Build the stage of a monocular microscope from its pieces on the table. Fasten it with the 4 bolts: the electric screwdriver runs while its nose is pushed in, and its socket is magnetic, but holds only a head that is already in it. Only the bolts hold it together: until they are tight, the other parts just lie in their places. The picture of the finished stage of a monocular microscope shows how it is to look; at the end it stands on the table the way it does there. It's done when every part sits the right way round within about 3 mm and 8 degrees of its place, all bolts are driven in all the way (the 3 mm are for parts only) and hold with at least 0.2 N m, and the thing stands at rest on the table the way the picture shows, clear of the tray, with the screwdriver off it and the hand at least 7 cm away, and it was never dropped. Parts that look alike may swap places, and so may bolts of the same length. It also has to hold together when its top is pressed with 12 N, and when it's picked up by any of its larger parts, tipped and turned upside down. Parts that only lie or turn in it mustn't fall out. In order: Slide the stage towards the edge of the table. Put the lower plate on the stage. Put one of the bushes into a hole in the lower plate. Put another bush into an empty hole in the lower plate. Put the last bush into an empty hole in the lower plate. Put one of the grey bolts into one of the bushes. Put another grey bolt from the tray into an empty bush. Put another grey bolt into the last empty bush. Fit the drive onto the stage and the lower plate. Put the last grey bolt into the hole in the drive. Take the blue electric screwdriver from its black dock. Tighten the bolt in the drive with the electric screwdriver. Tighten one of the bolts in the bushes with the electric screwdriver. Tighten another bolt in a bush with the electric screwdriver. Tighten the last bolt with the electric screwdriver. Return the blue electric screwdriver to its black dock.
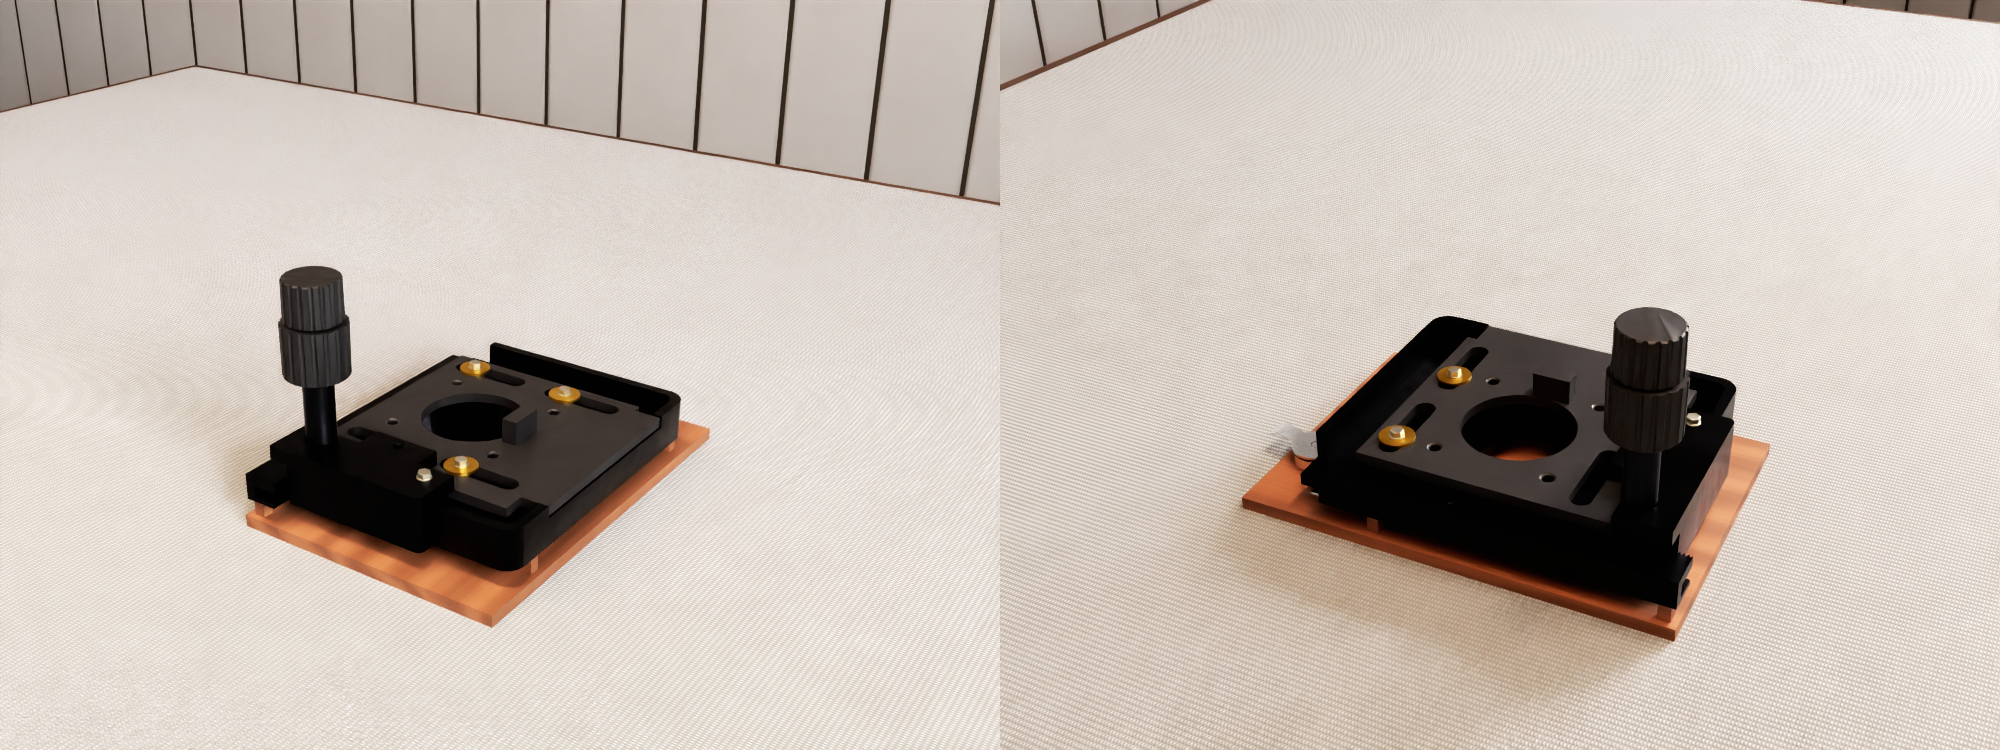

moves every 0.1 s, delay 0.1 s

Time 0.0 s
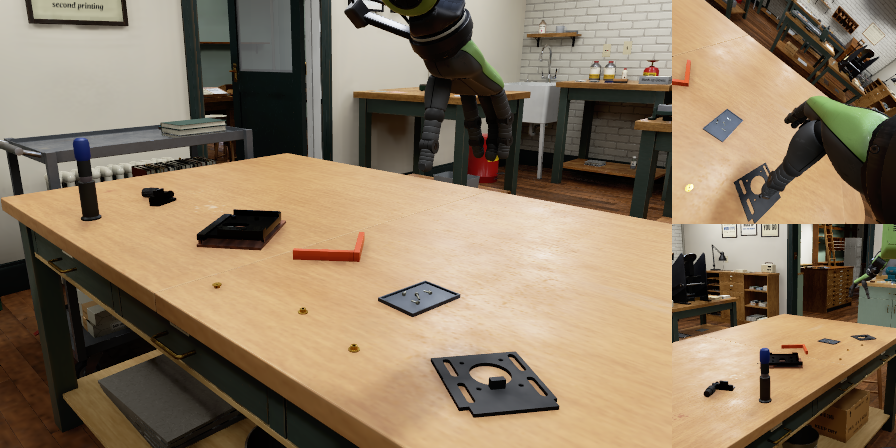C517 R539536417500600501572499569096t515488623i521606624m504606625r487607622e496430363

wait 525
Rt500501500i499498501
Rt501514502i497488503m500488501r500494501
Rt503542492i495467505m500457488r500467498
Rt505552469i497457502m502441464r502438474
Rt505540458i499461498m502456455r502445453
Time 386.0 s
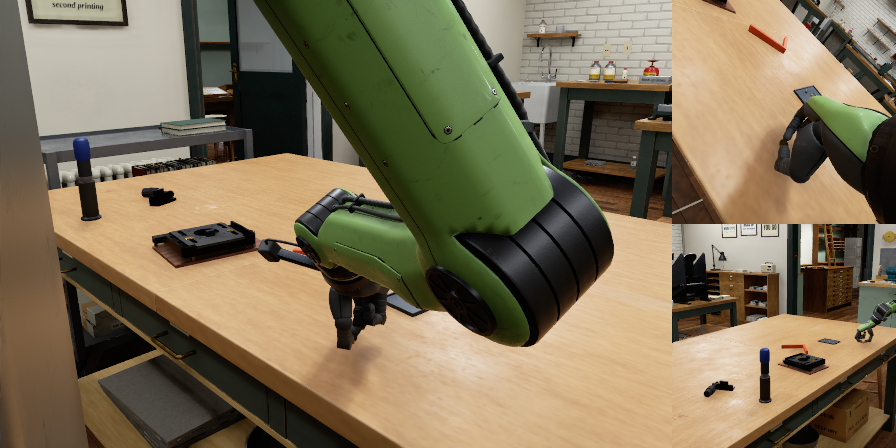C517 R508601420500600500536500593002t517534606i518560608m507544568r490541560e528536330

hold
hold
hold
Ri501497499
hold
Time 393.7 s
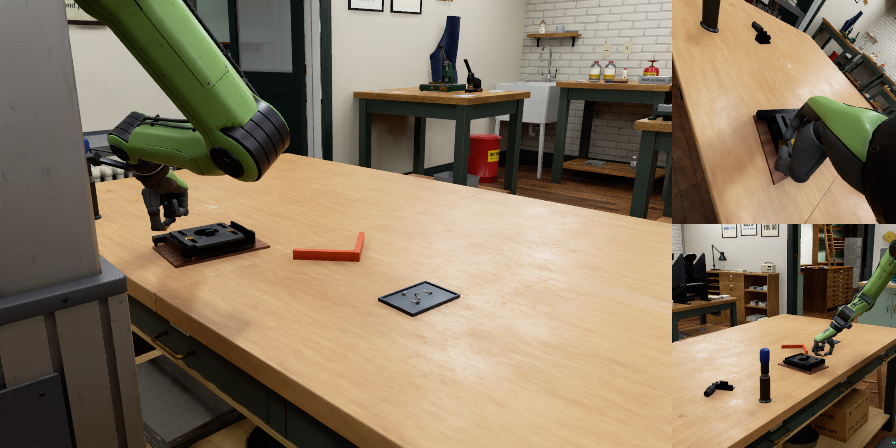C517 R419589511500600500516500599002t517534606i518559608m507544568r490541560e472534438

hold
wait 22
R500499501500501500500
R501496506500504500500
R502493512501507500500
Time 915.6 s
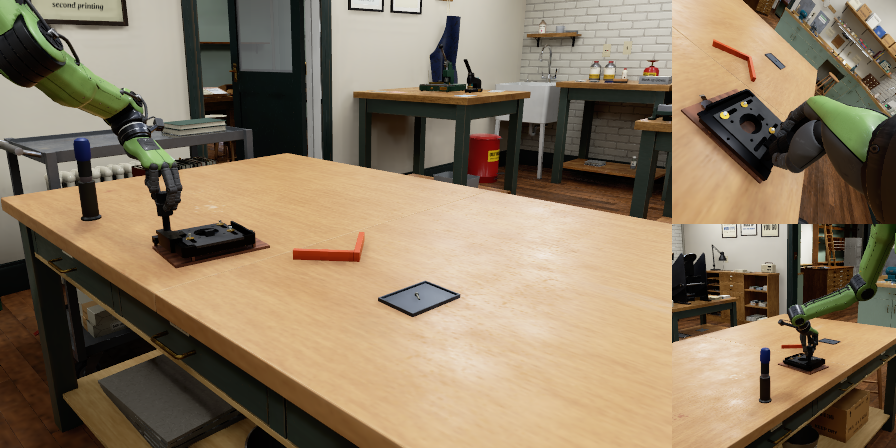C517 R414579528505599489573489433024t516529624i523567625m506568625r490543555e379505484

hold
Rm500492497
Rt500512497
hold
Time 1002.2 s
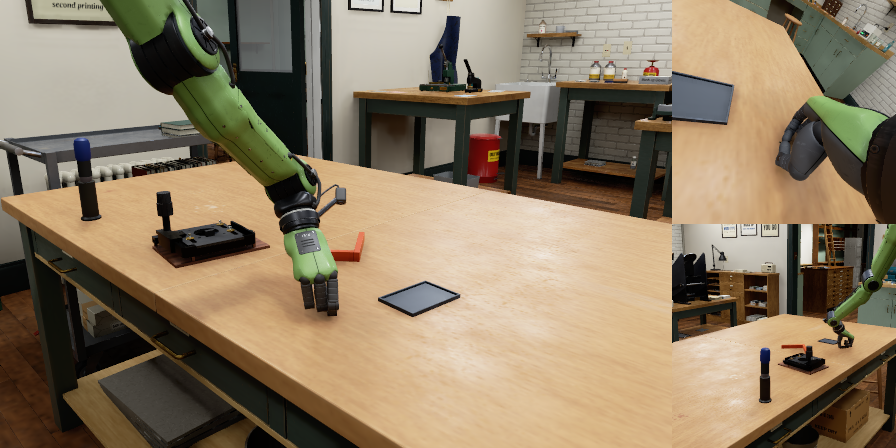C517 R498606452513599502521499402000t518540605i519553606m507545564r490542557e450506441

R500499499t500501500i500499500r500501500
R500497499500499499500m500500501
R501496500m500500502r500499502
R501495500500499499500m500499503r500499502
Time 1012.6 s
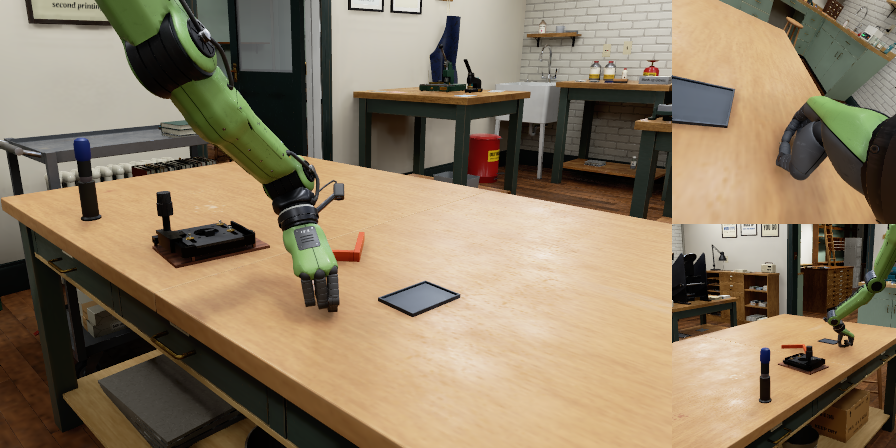C517 R498604452514599502523499403000t517540606i519554608m506543570r490541563e450507436

R500495499500498500500
R500493499500498499500
R500492500500497499500
R500491500500496500500
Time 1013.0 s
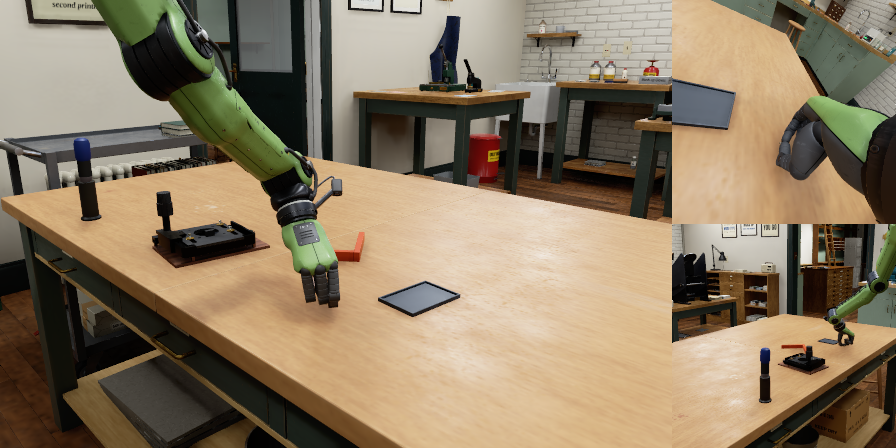C517 R499601452515599502527498404000t517540606i519554608m506543570r490541563e450507431

R500493500500496500500
R499495500500497500500
R499497500
hold
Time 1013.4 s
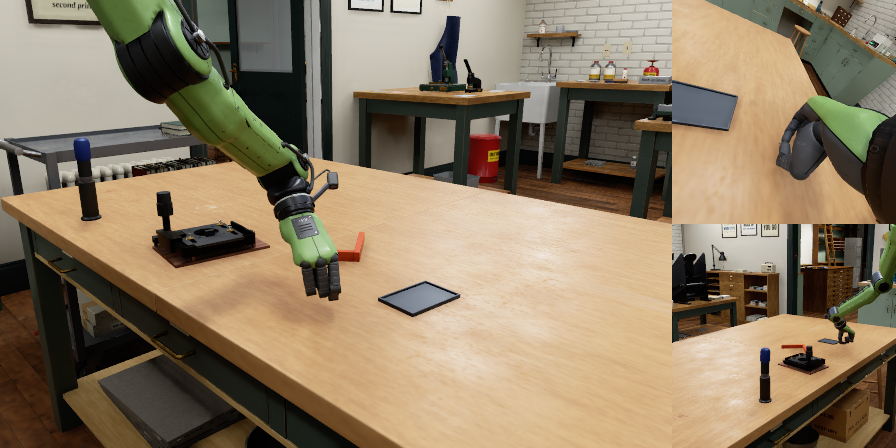C517 R498599452515599503530498405000t517540606i519554608m506543570r490541563e450507427

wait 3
R500500500
hold
hold
B500500502
R499499503500499501500 B500500512
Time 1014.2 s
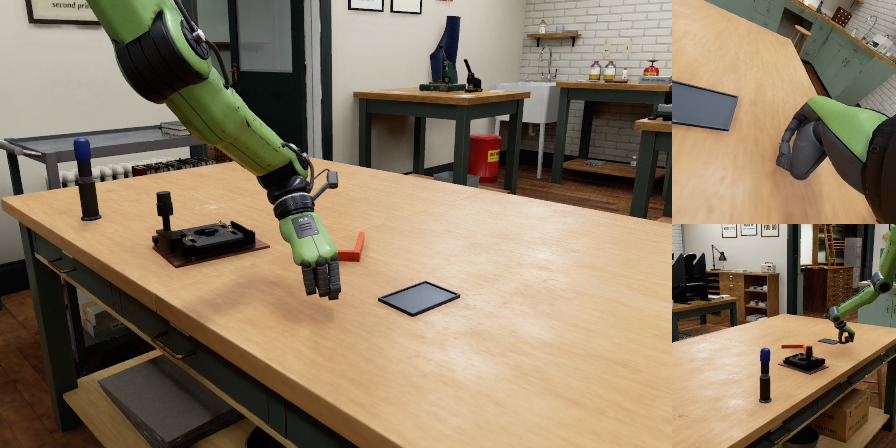C517 R498599452515599503531498405000t517540606i519554608m506543570r490541563e450507427

R497498511501497502500 B500500529
R493496522502496503500 B500500547
R490495527502495504500 B500500559
R489495523502495503500 B500500561
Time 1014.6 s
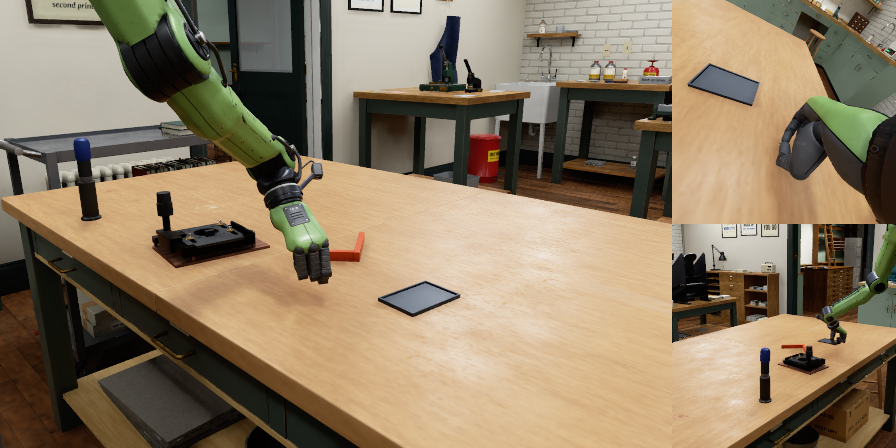C517 R487598479509599508550502413000t517540606i519554608m506543570r490541563e447508440

R493497513501497502500 B500500555
R499500499500500500500 B500500543
R507502489500502498500 B500500525
R513504479499504496500
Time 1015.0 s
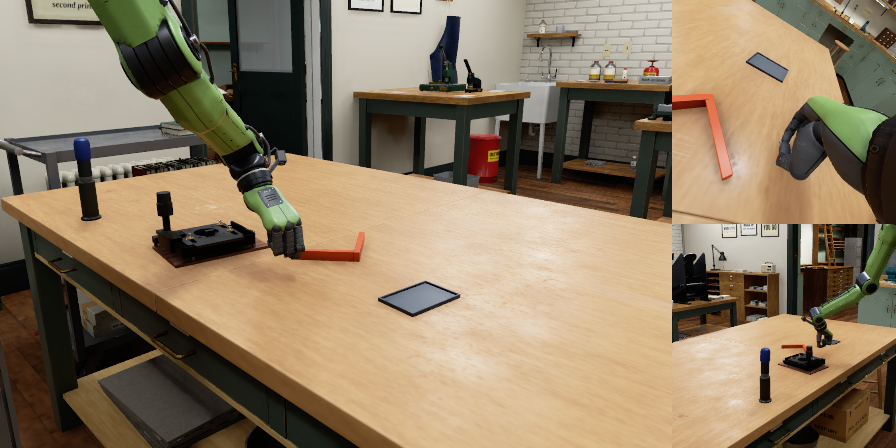C517 R480597491509599509558502419000t517540606i519554608m506543570r490541563e443508450

R515505477498505496500
R511505481499505497500
R506502490499503498500
R502500496
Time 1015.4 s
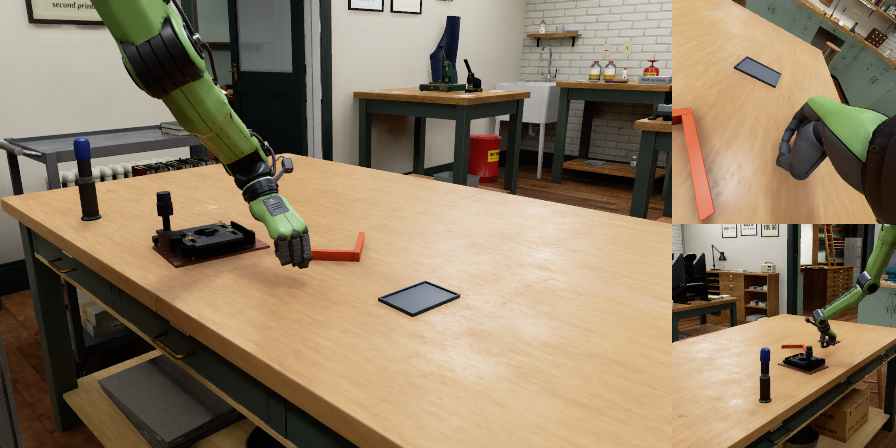C517 R485599484513599506553498415000t517540606i519554608m506543570r490541563e444507448

R501499499
hold
hold
R500500500
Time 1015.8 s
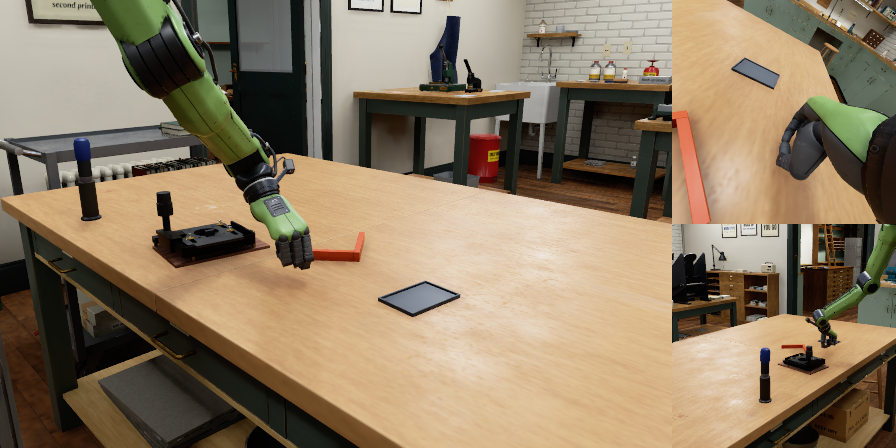C517 R485599483513599506553498415000t517540606i519554608m506543570r490541563e444507448

hold
hold
hold
hold
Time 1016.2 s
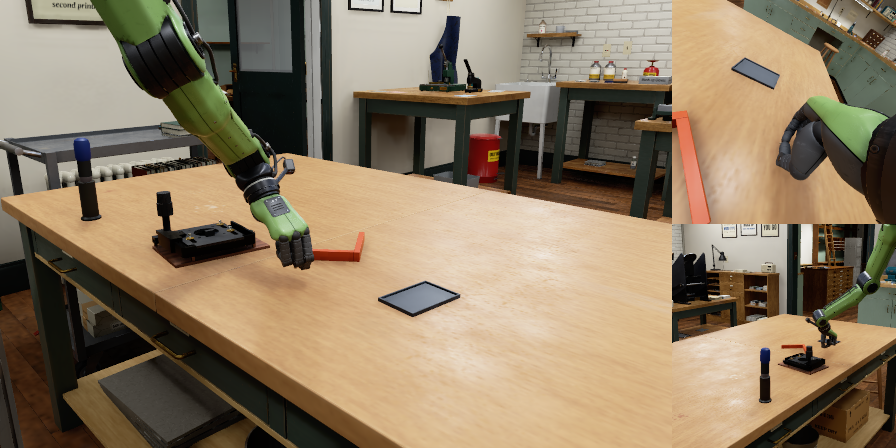C517 R485599483513599506553498415000t517540606i519554608m506543570r490541563e444507448

hold
hold
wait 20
R500499501500497501500
R501498502499494502500
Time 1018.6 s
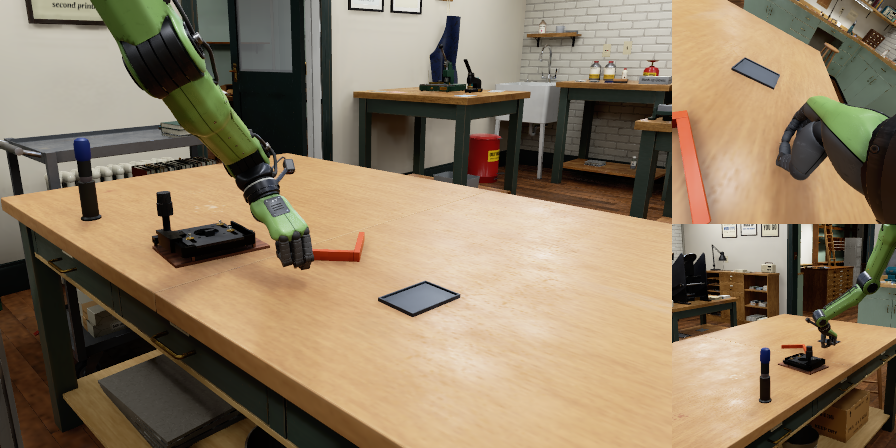C517 R485599483513599506555498416000t517540606i519554608m506543570r490541563e444507447

R502498503498490503500
R503498504498486505500
R503497505498483505500
R504497506498482505500
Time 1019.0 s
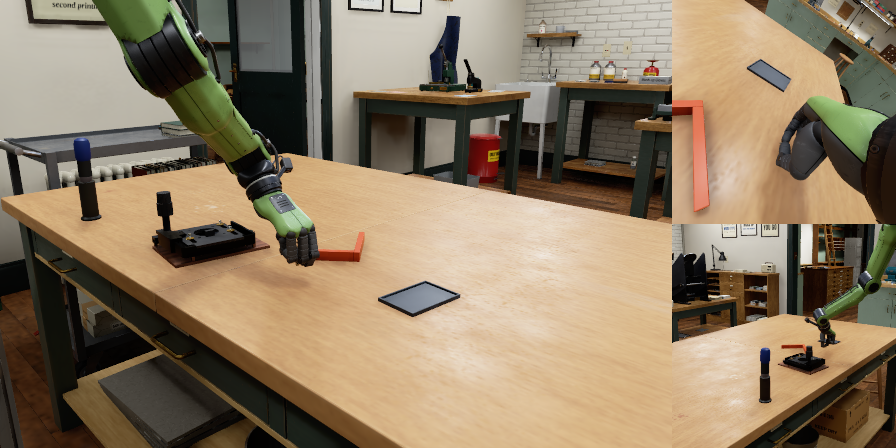C517 R486598485504600505572500431000t517540606i519554608m506543570r490541563e446507444

R504497506498482505500
R503496507498482504500
R502496507498483504500
R502497507498483504500
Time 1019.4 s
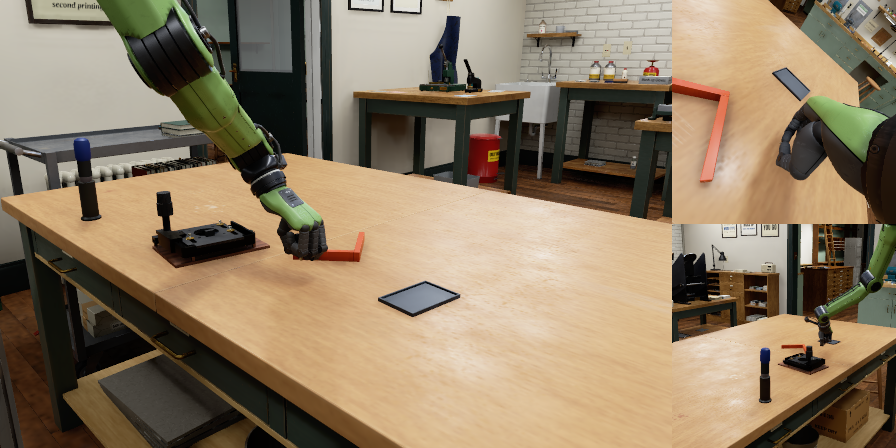C517 R487596488498600502586503449000t517540606i519554608m506543570r490541563e449506441

R502497508499482503500
R502496508499482503500
R502497509499482503500
R501497509499482502500
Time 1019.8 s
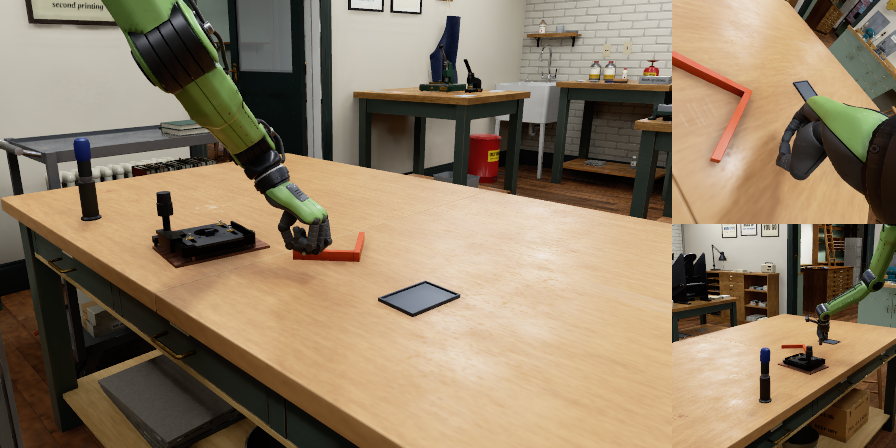C517 R488595491494600499596506473000t517540606i519554608m506543570r490541563e451505439

R500497509499482502500
R500497509498482502500
R500497509499482501500
R499497509499482501500
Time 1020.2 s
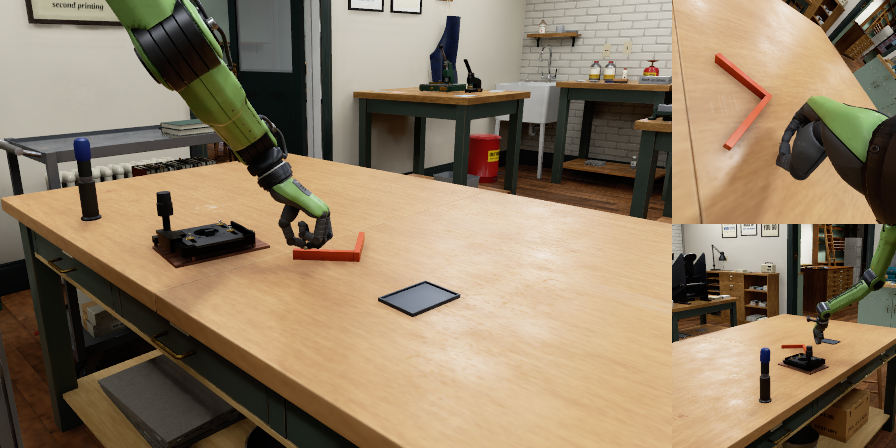C517 R488594496492600494600508503000t517540606i519554608m506543570r490541563e452504437

R498497508499482501500
R497497508499482500500
R497497508499482500500
R496497508500482500500
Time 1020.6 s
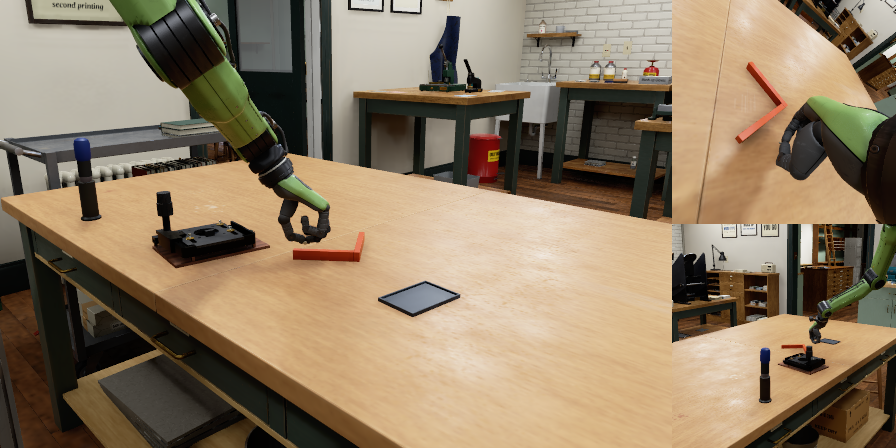C517 R487592499494599490595508529000t517540606i519554608m506543570r490541563e454503434

R495497508500482499500
R495498508499482499500
R494498508499482499500
R493498508500482499500
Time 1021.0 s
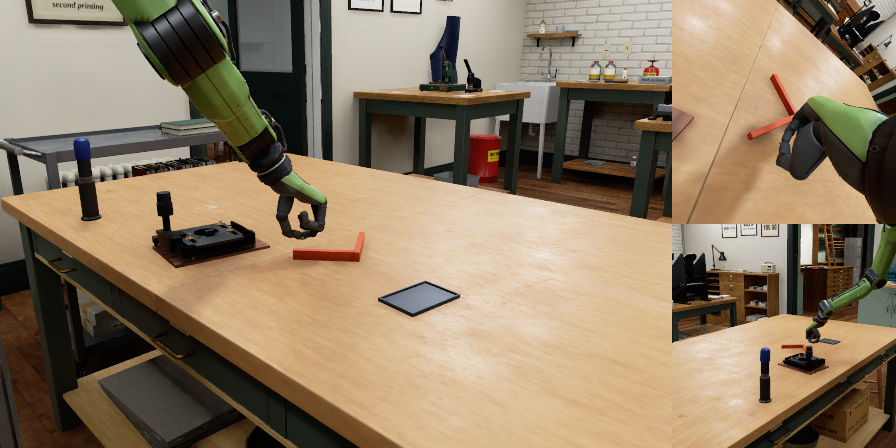C517 R485591503499599488584507553000t517540606i519554608m506543570r490541563e455503432

R492498507500482498500
R492499506500483498500
R491499505500483498500
R490499505501482498500
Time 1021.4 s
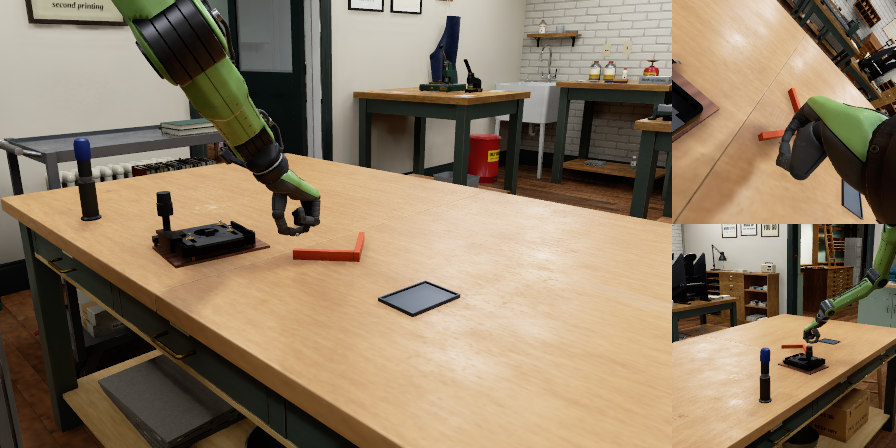C517 R482591505504599488570506571000t517540606i519554608m506543570r490541563e455502430

R490499505501482497500
R489499504501482497500
R488499504501482497500
R487499504501482496500
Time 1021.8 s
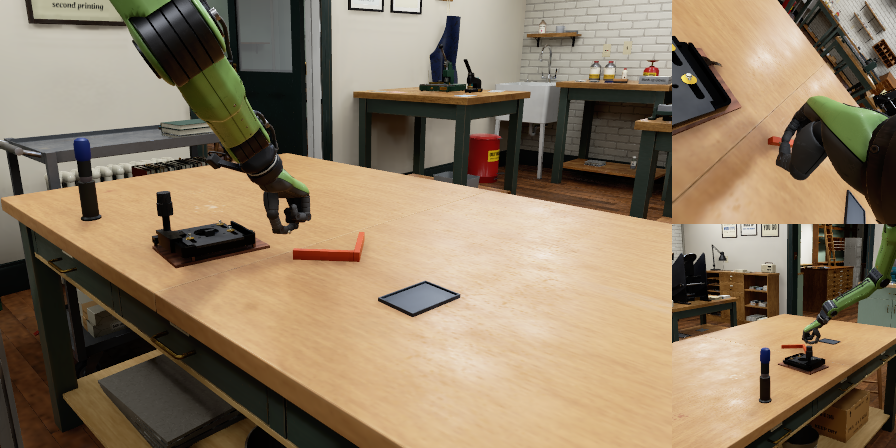C517 R478590508511599492549502587000t517540606i519554608m506543570r490541563e455502428

R486499503501483496500
R485499502501483496500
R485498502502483496500
R485498502502483495500
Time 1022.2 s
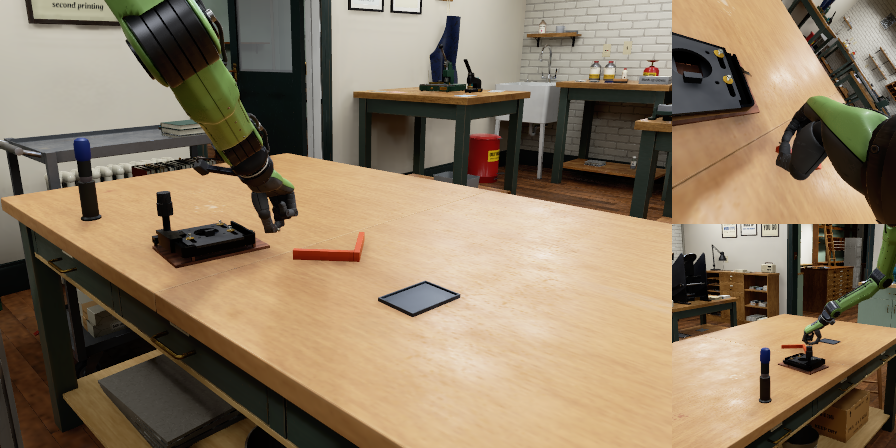C517 R473590509519598498525497597000t517540606i519554608m506543570r490541563e454502425

R484499502503483495500
R484499502503483495500
R483498501503483494500
R482498501503483494500
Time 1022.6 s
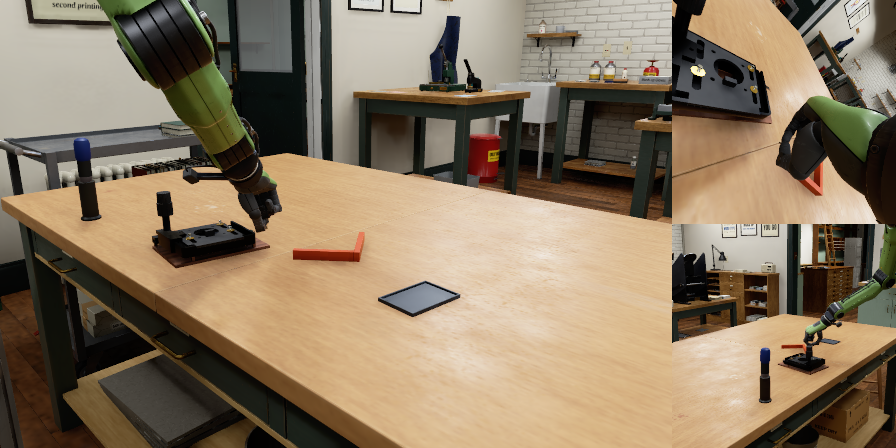C517 R466589511527596507499492600000t517540606i519554608m506543570r490541563e452503422

R482498500504483494500
R482498500504484493500
R482498500505484493500
R481498499505484493500
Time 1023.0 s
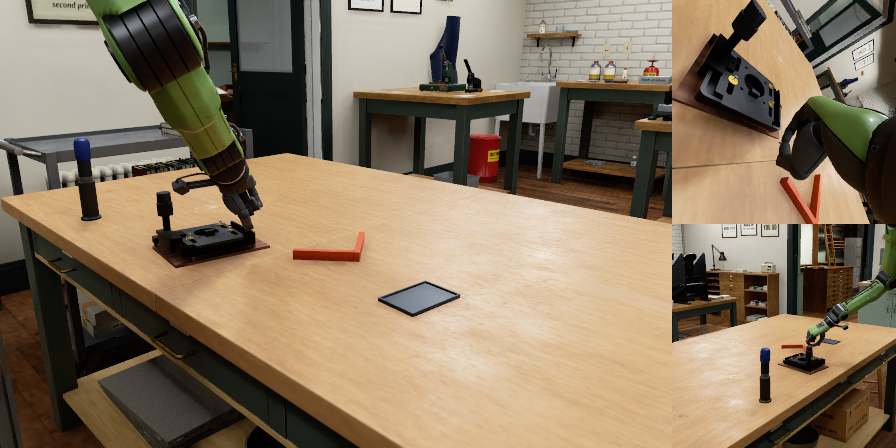C517 R458588512534591523471487595000t517540606i519554608m506543570r490541563e449504418

R481498499506485492500
R481498499506485492500
R480498498506486491500
R480497498507486491500
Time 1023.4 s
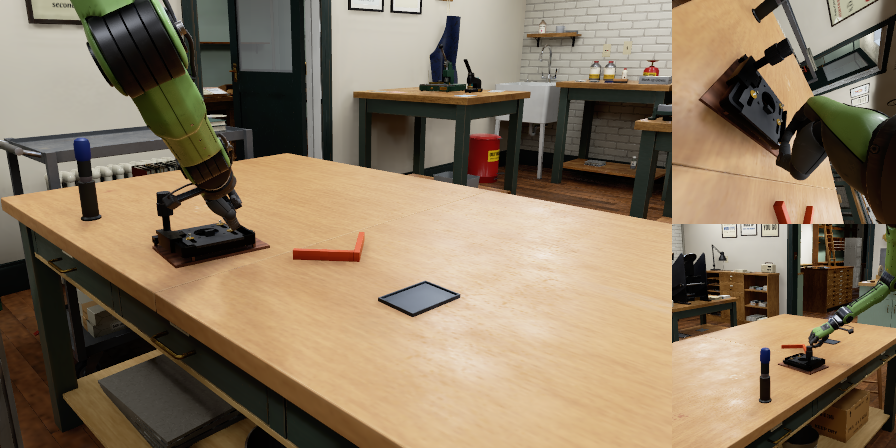C517 R451586512538585536453484587000t517540606i519554608m506543570r490541563e445505415

R479497499508487490500
R479497499508488490500
R479497500508488489500
R479498500509489488500
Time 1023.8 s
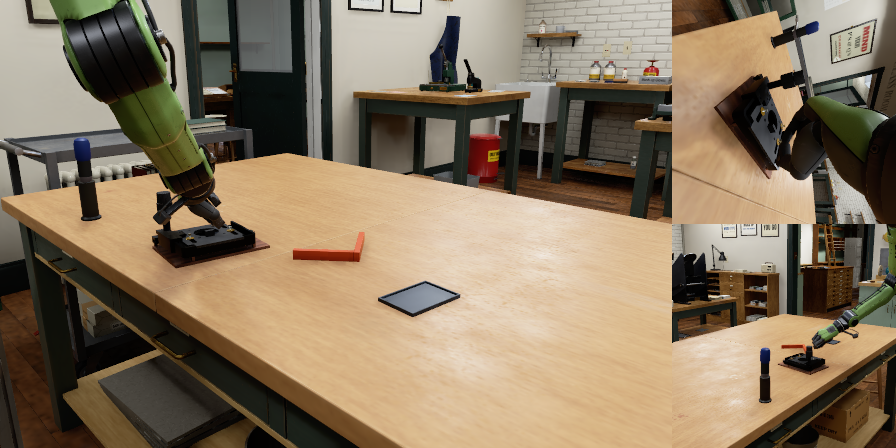C517 R442585512542574553435483574000t517540606i519554608m506543570r490541563e440507412

R477500501509490488500
R476502503509491488500
R473505506510492487500
R471507508510493487500
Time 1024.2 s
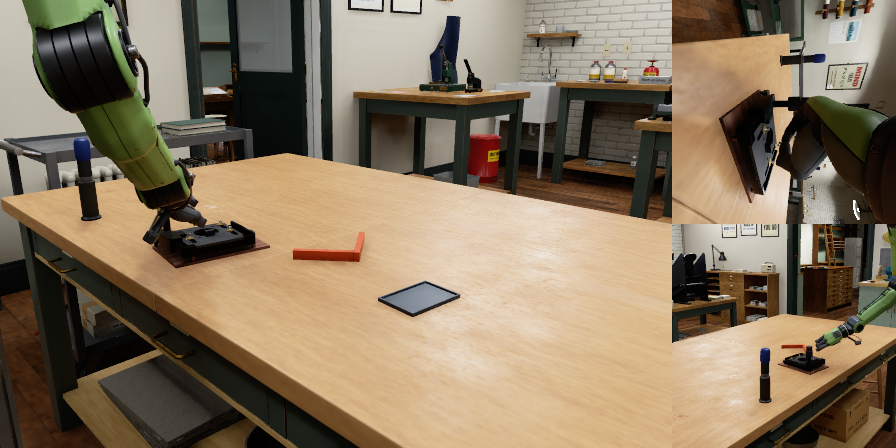C517 R430585515546554570422488561000t517540606i519554608m506543570r490541563e430510412

R475509507507496490500
R483510505504498494500
R491508503502499497500
R497506501
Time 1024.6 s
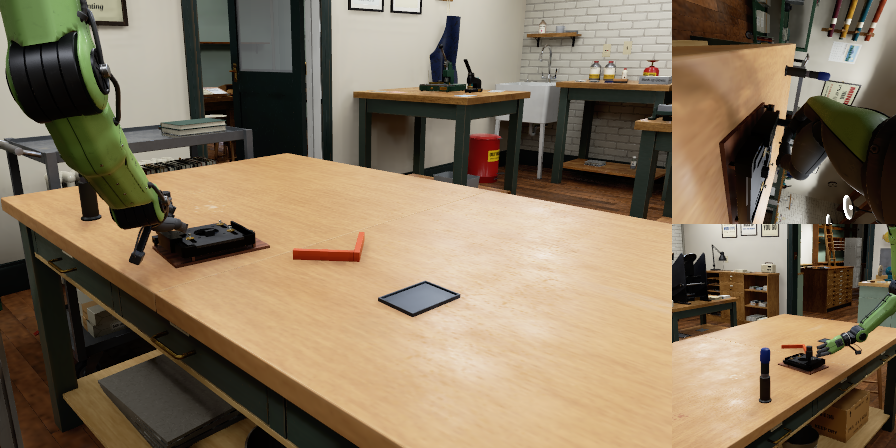C517 R424588517549546574419491558000t517540606i519554608m506543570r490541563e422514417

R499503500
R500501499500500500500
hold
hold
hold
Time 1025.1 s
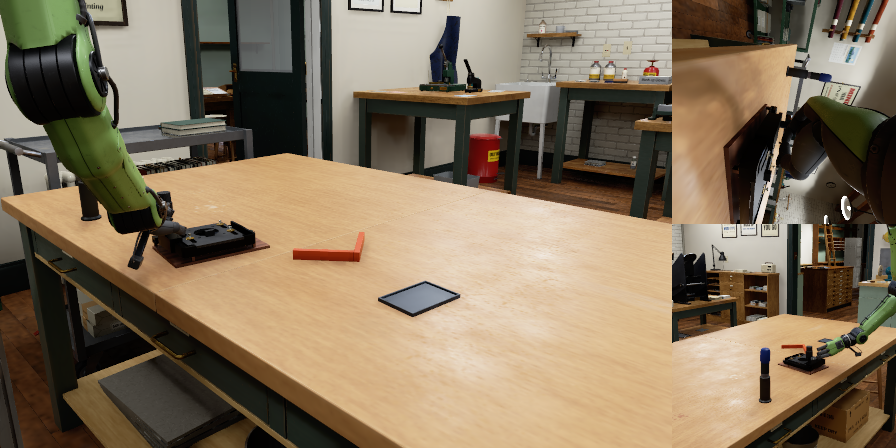C517 R424589517549546574419491558000t517540606i519554608m506543570r490541563e422514418

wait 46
R500501500
R500504499501500500500
R500504499
hold
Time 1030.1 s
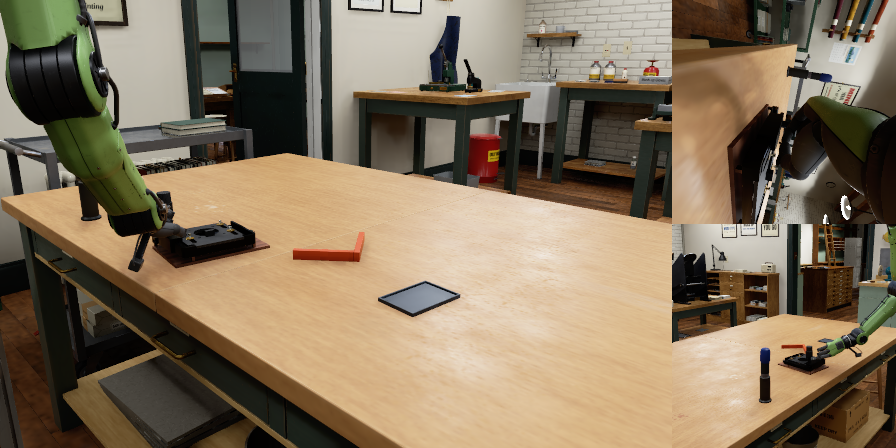C517 R424590516549545575419491558000t517540606i519554608m506543570r490541563e421514419

R500500500
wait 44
R500501500
hold
R499501500
R499502501
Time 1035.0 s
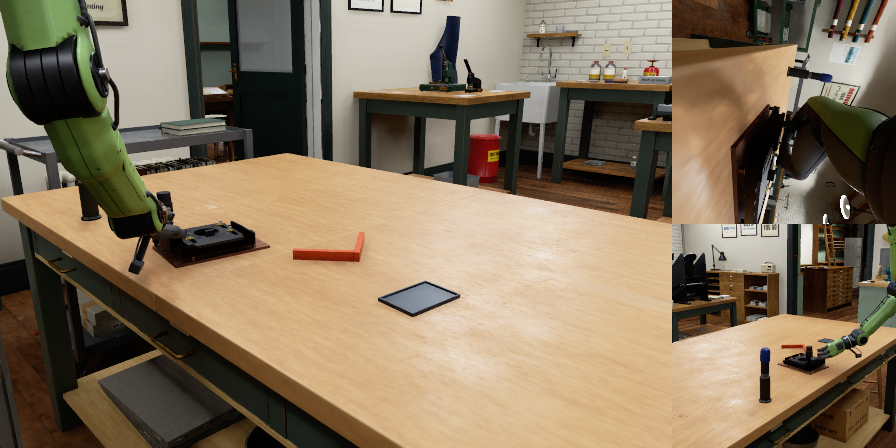C517 R424591516549545575419491558000t517540606i519554608m506543570r490541563e421514419

hold
R500501500
R500501500
R500501500
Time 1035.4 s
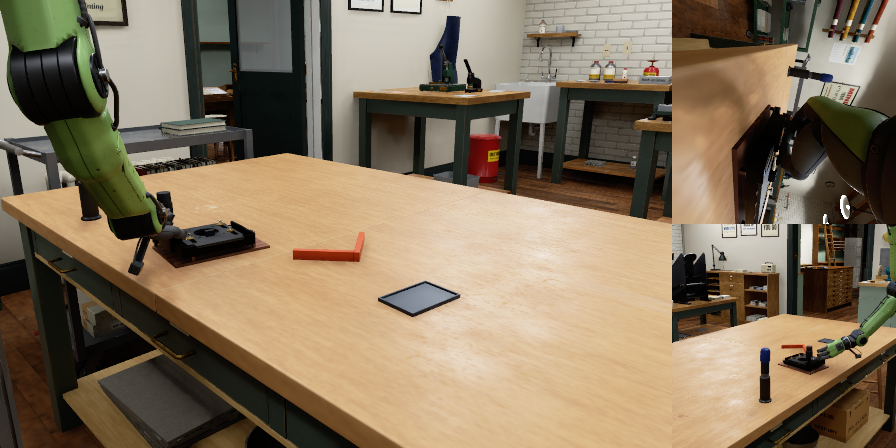C517 R424591517549545575419491558000t517540606i519554608m506543570r490541563e421514420

hold
hold
hold
hold
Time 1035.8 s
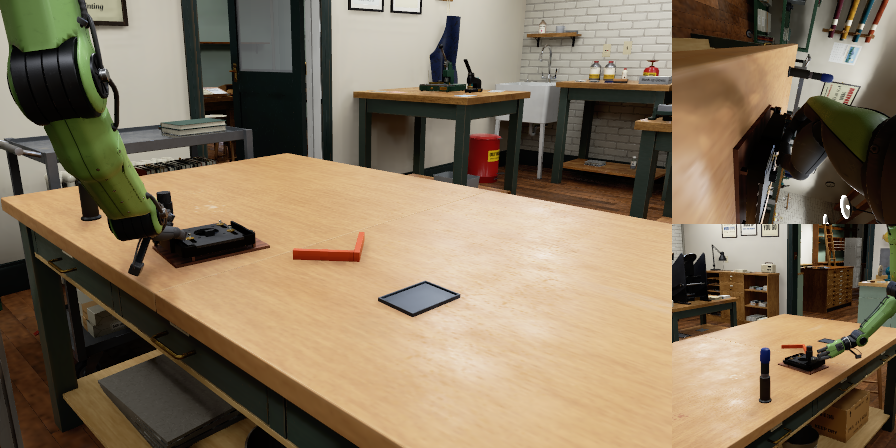C517 R424592517549545575419491559000t517540606i519554608m506543570r490541563e421514420

hold
hold
hold
hold
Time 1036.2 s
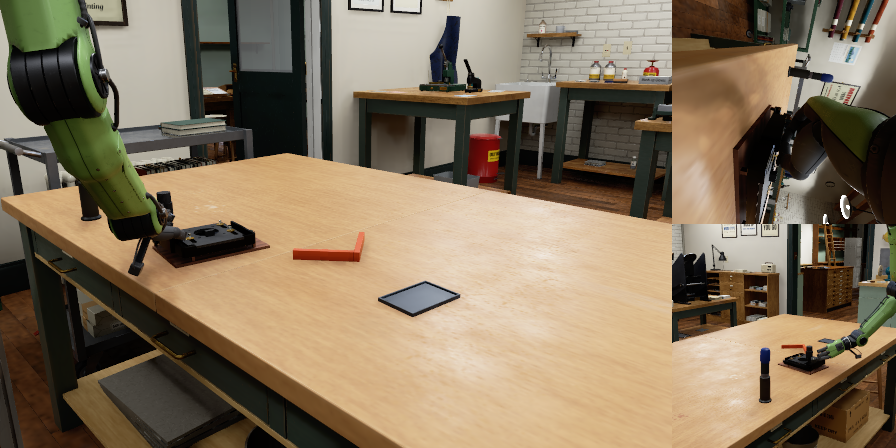C517 R424592517549545575419491559000t517540606i519554608m506543570r490541563e421514420

hold
hold
hold
hold
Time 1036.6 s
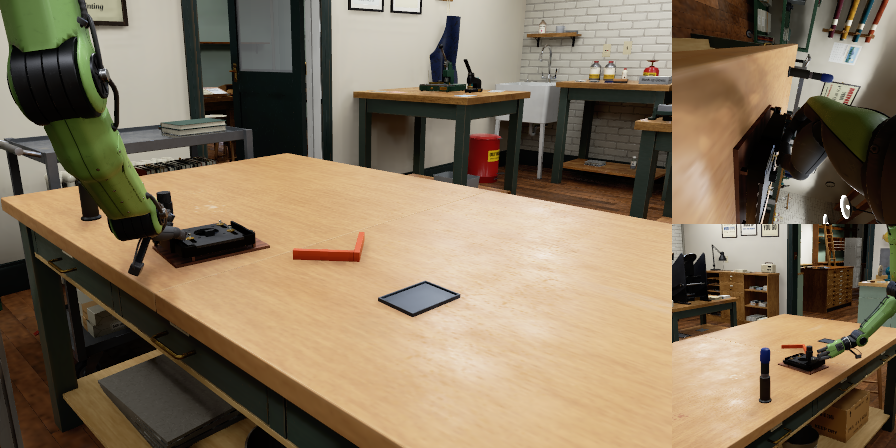C517 R424592517549545575419491559000t517540606i519554608m506543570r490541563e421514420

hold
hold
hold
hold
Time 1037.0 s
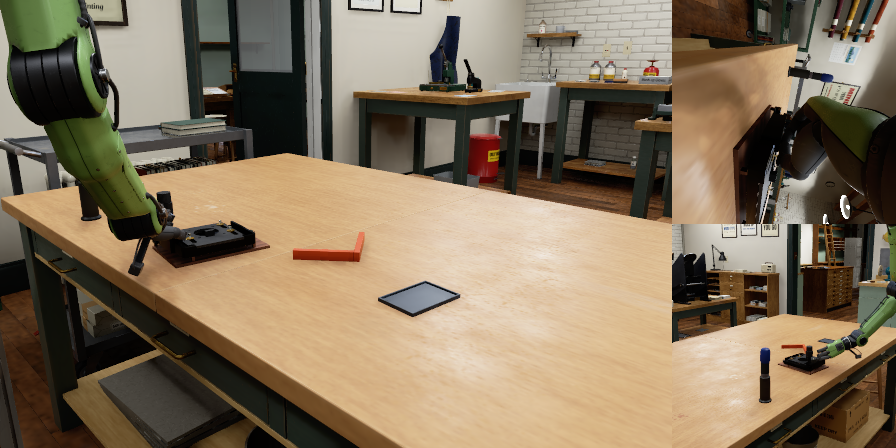C517 R424592517549545575419491559000t517540606i519554608m506543570r490541563e421514420

hold
hold
hold
hold
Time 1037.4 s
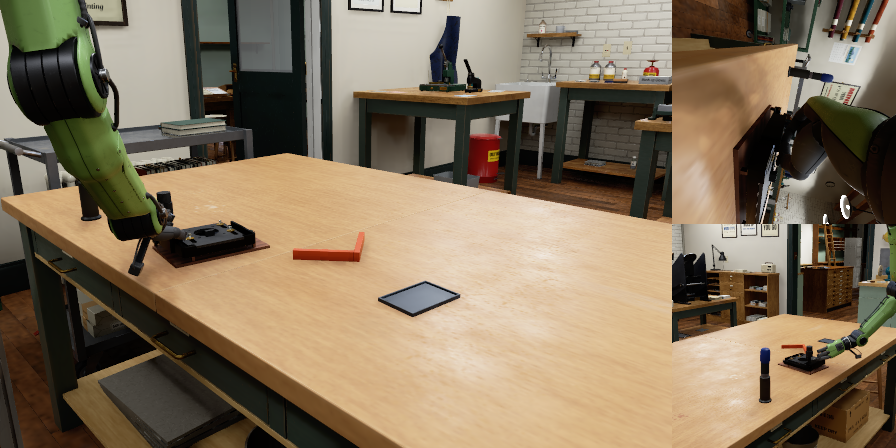C517 R424592517549545575419491559000t517540606i519554608m506543570r490541563e421514420

hold
hold
hold
hold
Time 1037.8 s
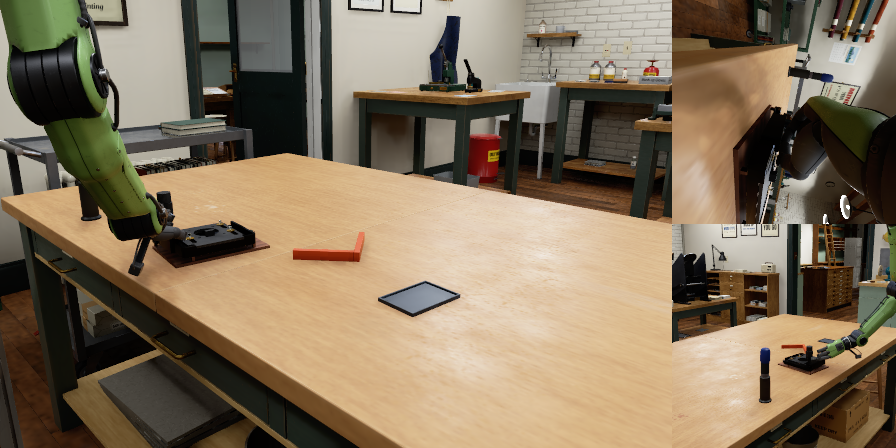C517 R424592517549545575419491559000t517540606i519554608m506543570r490541563e421514420

hold
hold
Rm500500501r500500501
Rt500498500i499502500m500500502r500500502
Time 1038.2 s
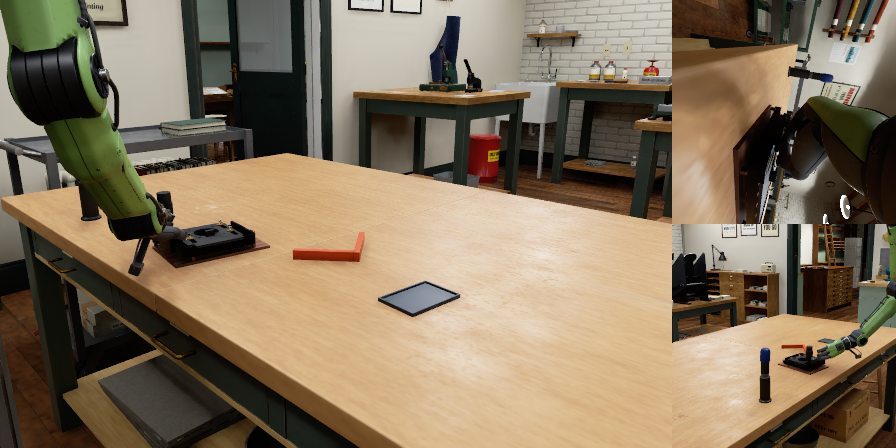C517 R424592517549545575419491559000t517540606i519554608m506543570r490541563e421514420

Ri499503500m500500502r500500503
Rt500498500m500500502
Ri500501500m500500502
hold
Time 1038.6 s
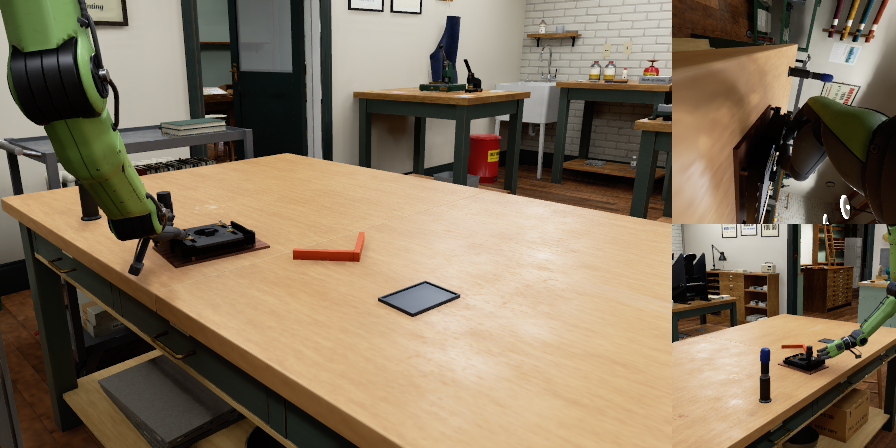C517 R424592517549545575419491559000t517538606i519556608m506543573r490541566e421514420

hold
hold
hold
hold
hold
